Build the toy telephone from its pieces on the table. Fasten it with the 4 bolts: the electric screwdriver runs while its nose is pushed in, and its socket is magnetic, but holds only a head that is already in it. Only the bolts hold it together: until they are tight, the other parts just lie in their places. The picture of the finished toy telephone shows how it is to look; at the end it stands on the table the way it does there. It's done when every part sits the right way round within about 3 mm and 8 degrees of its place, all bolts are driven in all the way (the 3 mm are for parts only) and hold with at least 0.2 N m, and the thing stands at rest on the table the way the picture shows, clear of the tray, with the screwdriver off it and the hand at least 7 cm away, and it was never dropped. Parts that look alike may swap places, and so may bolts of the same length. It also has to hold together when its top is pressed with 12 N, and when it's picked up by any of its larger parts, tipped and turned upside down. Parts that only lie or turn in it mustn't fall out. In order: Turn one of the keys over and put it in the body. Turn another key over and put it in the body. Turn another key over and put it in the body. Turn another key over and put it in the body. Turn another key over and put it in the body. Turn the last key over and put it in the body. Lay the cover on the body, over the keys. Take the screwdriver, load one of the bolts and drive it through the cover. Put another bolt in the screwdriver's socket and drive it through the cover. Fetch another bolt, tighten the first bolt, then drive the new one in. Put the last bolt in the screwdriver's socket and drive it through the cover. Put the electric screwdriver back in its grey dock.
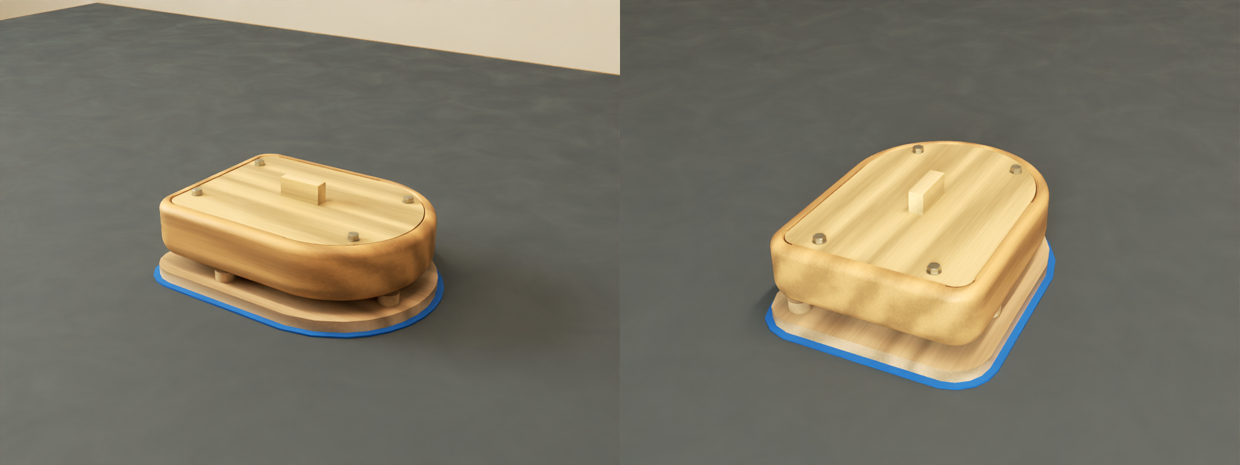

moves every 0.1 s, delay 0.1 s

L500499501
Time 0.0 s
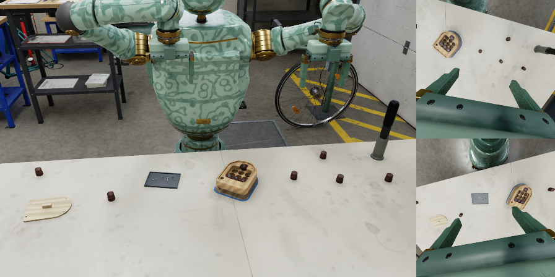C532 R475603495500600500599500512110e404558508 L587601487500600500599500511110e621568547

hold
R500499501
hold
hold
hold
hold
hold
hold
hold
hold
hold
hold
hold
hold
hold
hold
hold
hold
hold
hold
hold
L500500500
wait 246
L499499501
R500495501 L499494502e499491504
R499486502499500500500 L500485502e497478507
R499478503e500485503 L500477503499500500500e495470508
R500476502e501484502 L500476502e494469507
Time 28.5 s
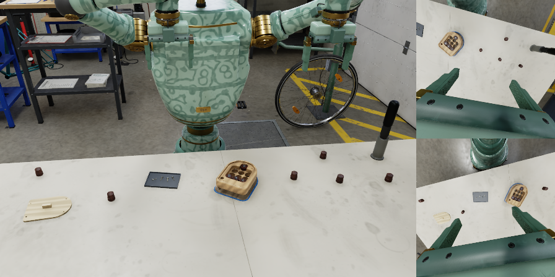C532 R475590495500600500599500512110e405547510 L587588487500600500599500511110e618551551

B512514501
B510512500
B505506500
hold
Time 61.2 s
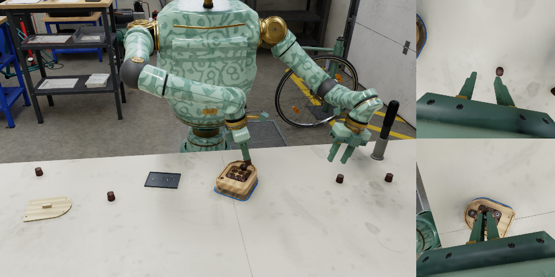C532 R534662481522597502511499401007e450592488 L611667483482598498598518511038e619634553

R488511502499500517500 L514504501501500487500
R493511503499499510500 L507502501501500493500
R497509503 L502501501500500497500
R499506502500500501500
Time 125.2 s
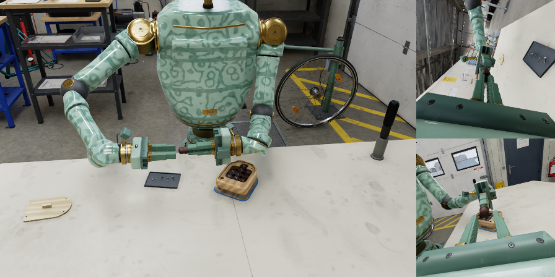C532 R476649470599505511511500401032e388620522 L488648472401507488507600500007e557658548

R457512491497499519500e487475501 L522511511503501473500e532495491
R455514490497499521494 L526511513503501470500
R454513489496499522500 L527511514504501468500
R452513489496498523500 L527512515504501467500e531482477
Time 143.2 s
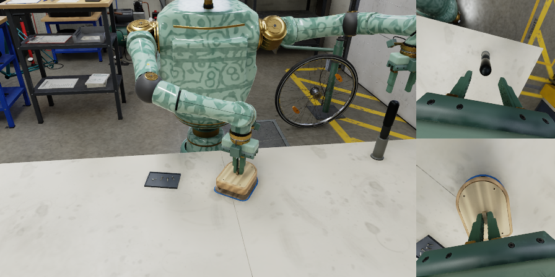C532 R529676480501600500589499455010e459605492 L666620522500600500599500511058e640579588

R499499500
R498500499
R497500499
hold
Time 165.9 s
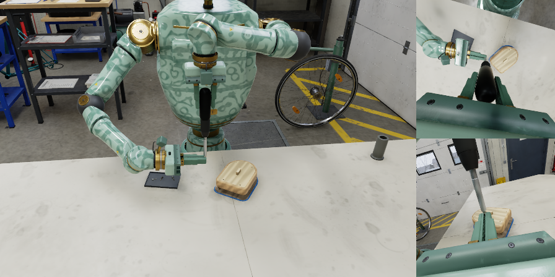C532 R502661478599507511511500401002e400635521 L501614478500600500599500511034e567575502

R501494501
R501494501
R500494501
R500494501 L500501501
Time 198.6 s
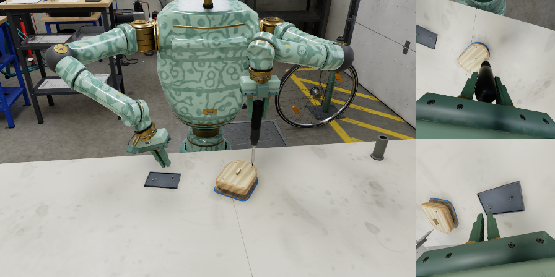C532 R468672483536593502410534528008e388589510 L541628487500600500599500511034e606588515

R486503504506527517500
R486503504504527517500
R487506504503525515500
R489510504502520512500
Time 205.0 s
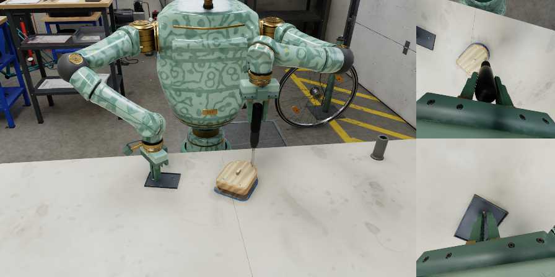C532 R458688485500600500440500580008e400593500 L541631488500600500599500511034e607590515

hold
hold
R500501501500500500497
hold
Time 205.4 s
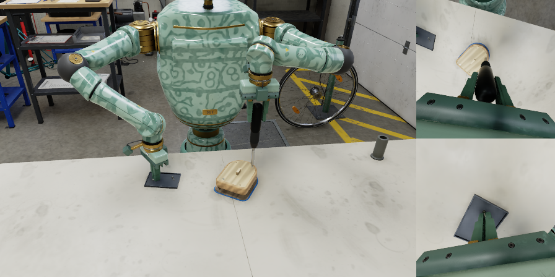C532 R458688485500600500440500580002e400593500 L541631488500600500599500511034e607590515

hold
R500501500500500500505
hold
hold
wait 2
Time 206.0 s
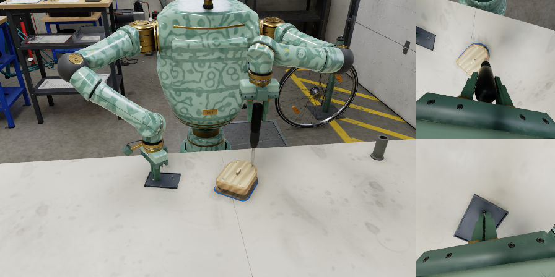C532 R458688485500600500440500580002e400593500 L541631488500600500599500511034e607590515

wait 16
R500498500 L500500500
R500495500 L499501500
R500490500500499499500 L499502501
R501486501500496498500 L500503501
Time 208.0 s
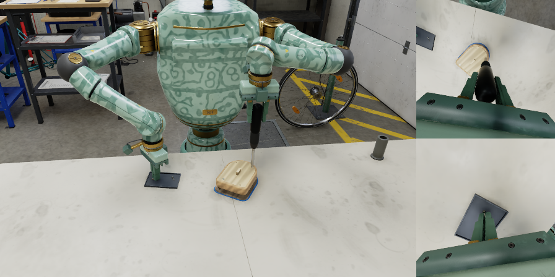C532 R458687485500600500440500580002e400592500 L541632488500600500599500511034e607591515

R504485500499491495500 L500504501
R508486499499486491500 L500505501
R511490498499480488500 L499505501
R514493498498475486500e490498508
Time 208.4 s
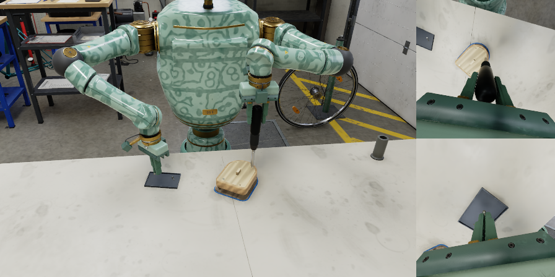C532 R461681485510599500427508568002e396589503 L541633488500600500599500511034e607592515

R515495498496473484500 L500503500
R515495497494473483500
R515495497493474483500
R515494498491474483500
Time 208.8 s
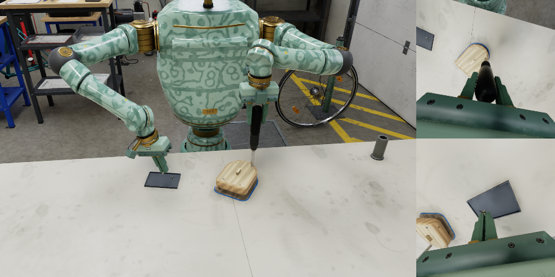C532 R467678484533594502411531532002e392590506 L541633488500600500599500511034e607592515

R515493498489475482500 L500503500
R515493498488476482500
R515494498487476483500 L500503501
R514494498485477483500
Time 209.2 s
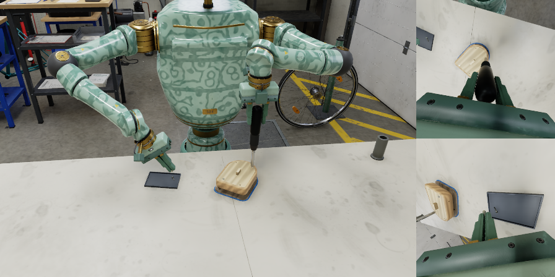C532 R474675483555583505417556491002e388594510 L541633488500600500599500511034e607592515

R514494498484478482500
R514494498482479481500 L500504500
R513493498481481481500
R513493498480483481500
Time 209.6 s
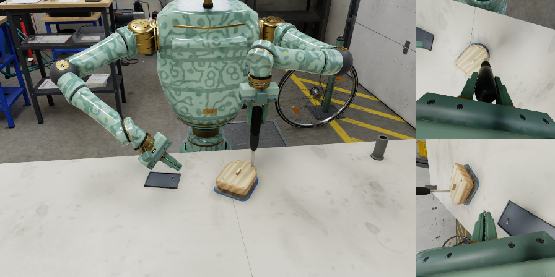C532 R480673482574567507444567451002e386602514 L541634488500600500599500511034e607592516

R514492498478484481500 L500503501
R514492498477485482500
R514492498476486482500
R513492498476488481500
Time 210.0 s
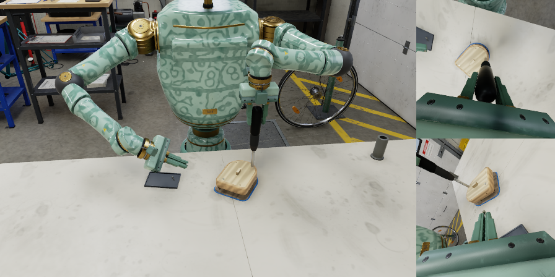C532 R486669481588546508478556421002e387613518 L541634488500600500599500511034e607592516

R513492498475490481500 L500504500
R512492497475491481500
R513492498476493482500
R515493499478495484500
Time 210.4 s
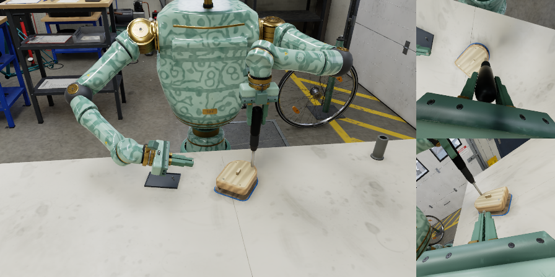C532 R492666480597522510504525403002e391625522 L541634488500600500599500511034e607592516

R516494501483497488500
R516495502488498491500
R514497502493498495500
R511499501
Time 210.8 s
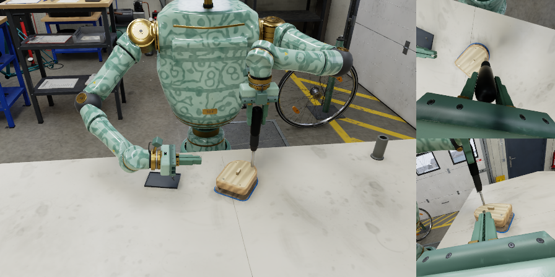C532 R499664480599508511511501401002e397634524 L541634488500600500599500511034e607592516

R507500501
R503500501500500500500 L500504501
hold
hold
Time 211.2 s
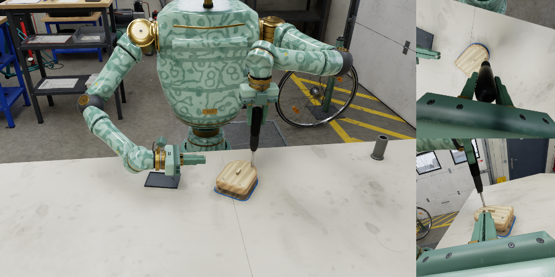C532 R501663480599507511511500401002e399635523 L541634488500600500599500511034e607593516

hold
hold
hold
R500499500
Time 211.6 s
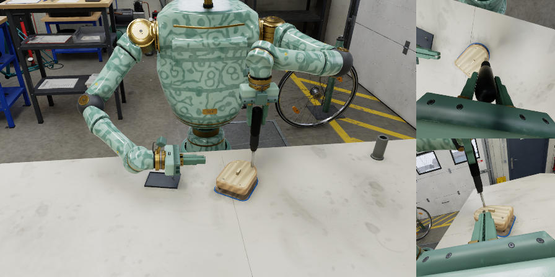C532 R501664480599507511511500401002e399635523 L541634488500600500599500511034e607593516

hold
hold
hold
hold
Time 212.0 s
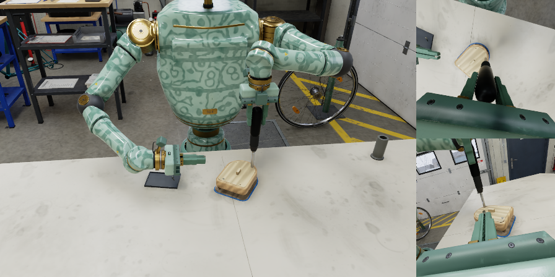C532 R501663480599507511511500401002e399635523 L541634488500600500599500511034e607593516

hold
hold
L500491500
L500474500
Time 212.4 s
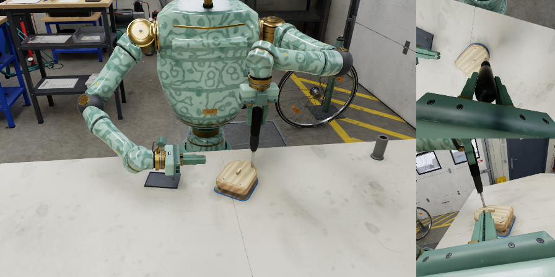C532 R501663480599507511511500401002e399635523 L541634488500600500599500511034e607593516

L500474501
L500487502
hold
hold
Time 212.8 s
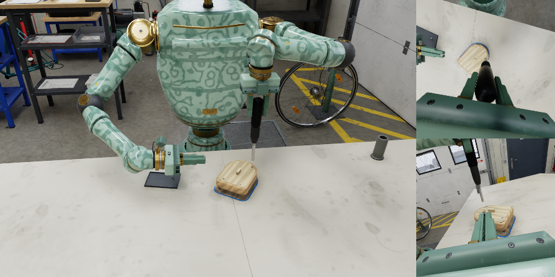C532 R501663480599507511511500401002e399635523 L541626488500600500599500511034e607586515

hold
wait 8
L500498500
L497498498
L493498496e492504495
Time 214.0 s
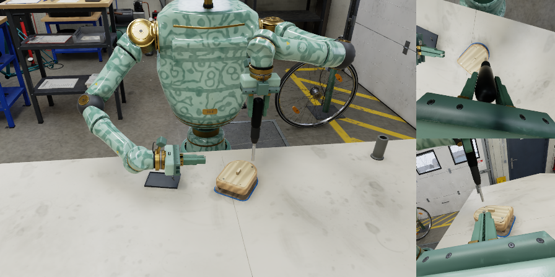C532 R501663480599507511511500401002e399635523 L541626488500600500599500511034e607586515

L486499491
L480499486
L474498482
L469497480
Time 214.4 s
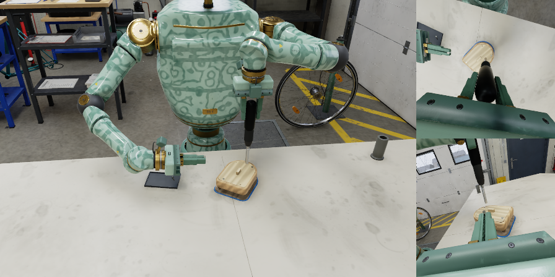C532 R501663480599507511511500401002e399635523 L534626483500600501599500511034e601587512

L469498480
L471500481
L475501483e472506491
Re498498498 L480502486
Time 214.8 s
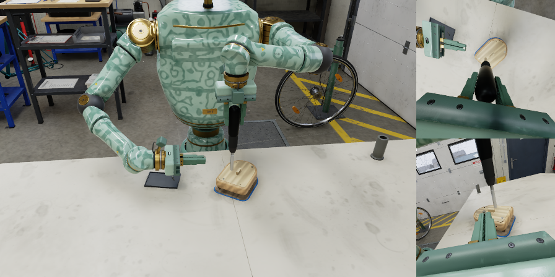C532 R501663480599507511511500401002e399635523 L521627474500600500599500511034e586586505

L486503491
L492502495
L497500498
hold
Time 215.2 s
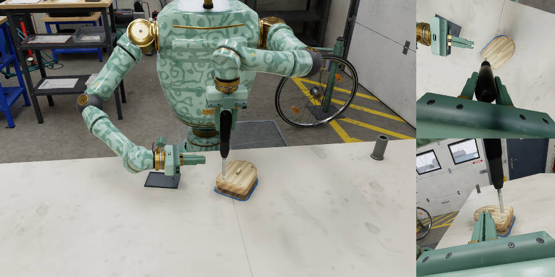C532 R501663480599507511511500401002e399634522 L516628470500600500599500511034e579589503

hold
L500499501
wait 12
L500499501
L500501502
L500504503
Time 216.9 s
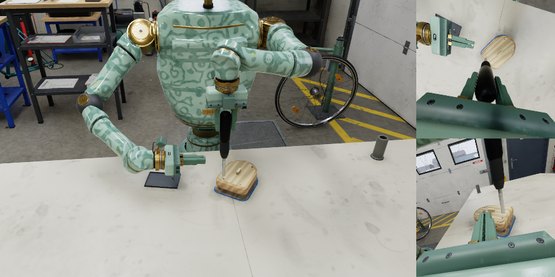C532 R501663480599507511511500401002e399635522 L516629470500600500599500511034e578589503

L500506504
L501506504
L501504502
L500503501
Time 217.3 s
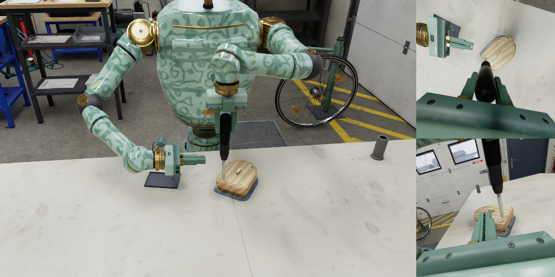C532 R501663480599507511511500401002e399635522 L516632471500600500599500511034e579591503

L500502501
L500501501
L500501500
L500502500
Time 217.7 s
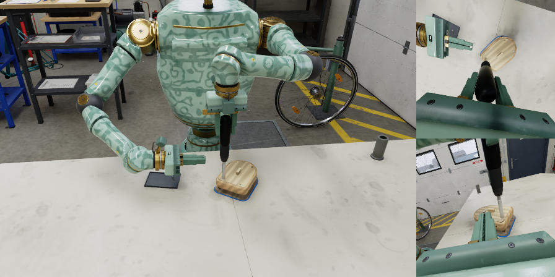C532 R501663480599507511511500401002e399634522 L516633471500600500599500511034e579592504

L500503501
L500503501
hold
L500502500
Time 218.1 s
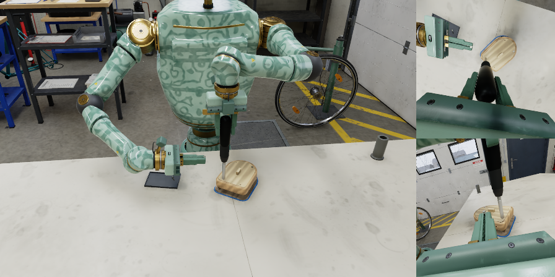C532 R501663480599507511511500401002e399635522 L516633471500600500599500511034e579592504

hold
L500503500
hold
hold
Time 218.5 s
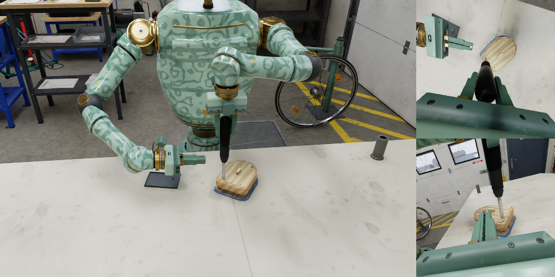C532 R501663480599507511511500401002e399635522 L516634471500600500599500511034e579592504

hold
hold
hold
hold
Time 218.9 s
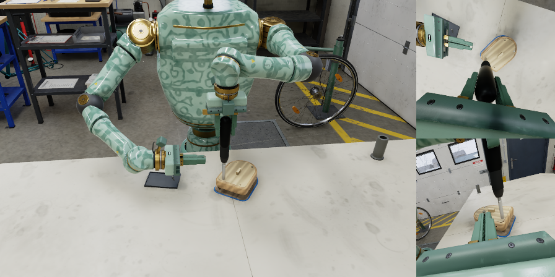C532 R501663480599507511511500401002e399635522 L516634471500600500599500511034e579592504

L499502501
hold
hold
hold
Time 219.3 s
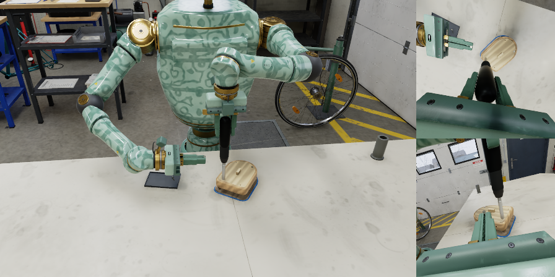C532 R501663480599507511511500401002e399635522 L516634471500600500599500511034e579592504

L500502501
hold
L501502500
hold
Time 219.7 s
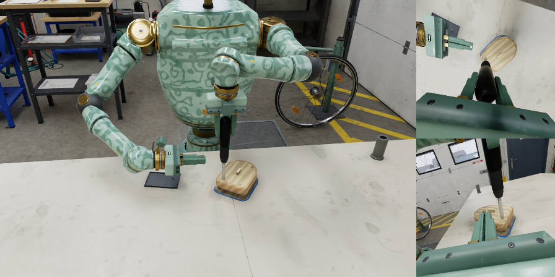C532 R501663480599507511511500401002e399635522 L516634471500600500599500512034e579592504

L500502501
hold
hold
hold
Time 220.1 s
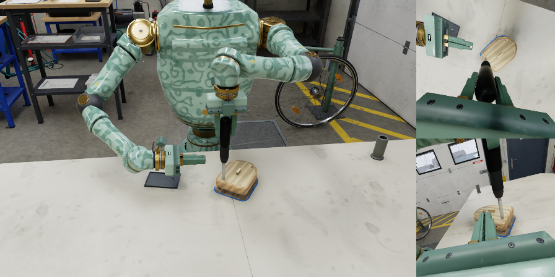C532 R501663480599507511511500401002e399635522 L516634471500600500599500512034e579592504

hold
hold
hold
hold
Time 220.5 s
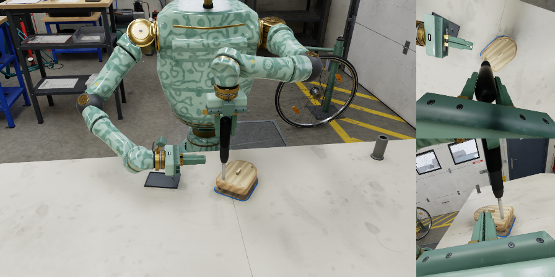C532 R501663480599507511511500401002e399635522 L516634471500600500599500512034e579592504

hold
L500489501
L500473501
L500473501
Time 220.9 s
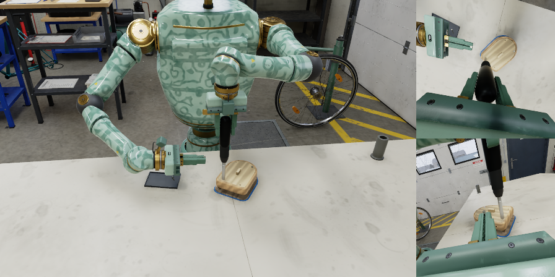C532 R501664480599507511511500401002e399635522 L516632471500600500599500511034e579591503

L500486501
hold
hold
hold
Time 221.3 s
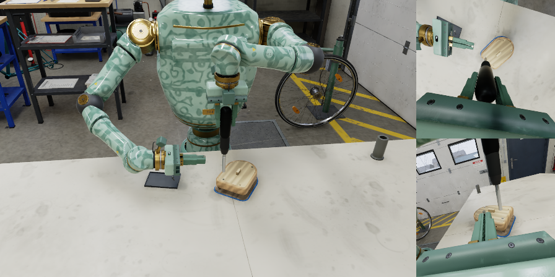C532 R501663480599507511511500401002e399635522 L516626471500600500599500511034e579586503

hold
hold
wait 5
L500496501
L499493501
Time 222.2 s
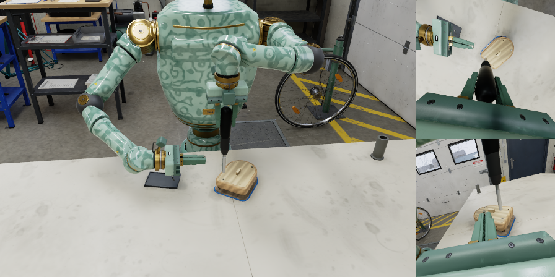C532 R501663480599507511511500401002e399634522 L516626471500600500599500511034e579586503

L496487503
L491480505e492488499
L485477507
L480479510
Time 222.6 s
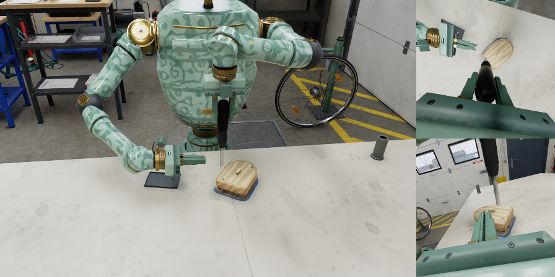C532 R501663480599507511511500401002e399635522 L513619472500600500599500511034e577582503

L477484511
L478491511
L482496509
L487498506
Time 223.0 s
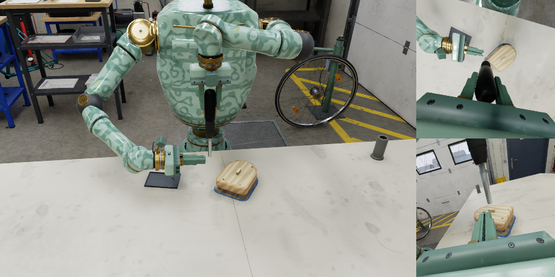C532 R501663480599507511511500401002e399635522 L504614477500600500599500511034e570576503

L493499504
hold
hold
hold
hold
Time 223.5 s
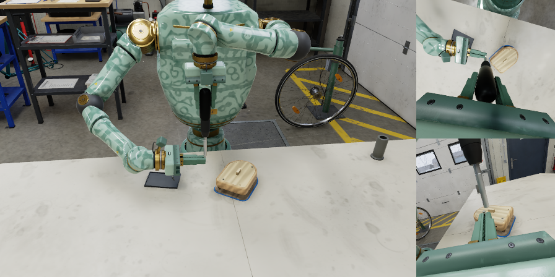C532 R501663480599507511511500401002e399635522 L501614478500600500599500511034e567575503

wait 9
R500499500
R500498499
R501497497
R501496497
R501495498
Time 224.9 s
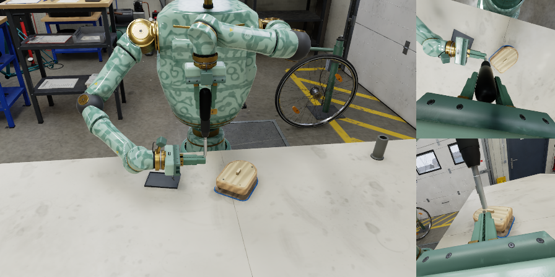C532 R501663479599507511511500401002e399634522 L501614478500600500599500511034e567575503

R500494499
R500495499
R500494500
R501494500
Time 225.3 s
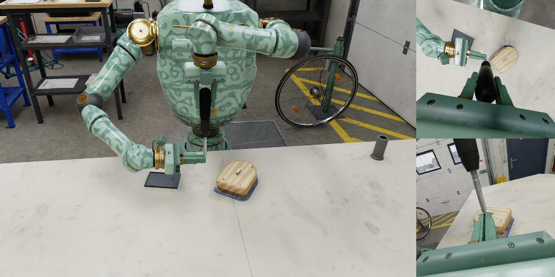C532 R501661478599508511511500401002e399633521 L501614478500600500599500511034e567575503

R501493501
R501493501 L499501501
hold
R500495501
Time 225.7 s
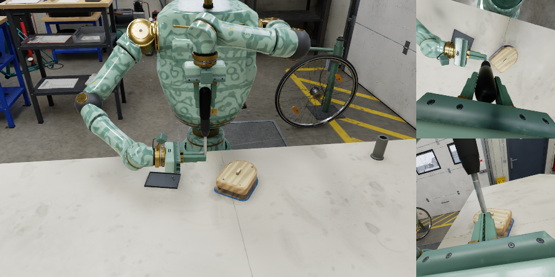C532 R502659478599508511511500401002e398633521 L501613478500600500599500511034e567574503

hold
hold
R500498500500500499505
hold
